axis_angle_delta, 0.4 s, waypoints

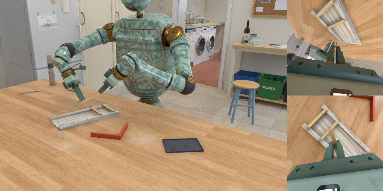R 545 -29 849, -11 50 -86, 77 59 25, 11. L 518 86 909, 18 -70 -69, 90 40 -16, 6. Base. Camera 1313 918 1286, -76 -56 -33, -59 80 1

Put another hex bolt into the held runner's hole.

right position: 0.1 0.1 0.1; rotation: -0.97 -0.08 0.25 5.5; gripper: 0.0
left position: 0.1 -7.7 -0.4; rotation: -0.44 -0.74 -0.50 13.4; gripper: 0.0
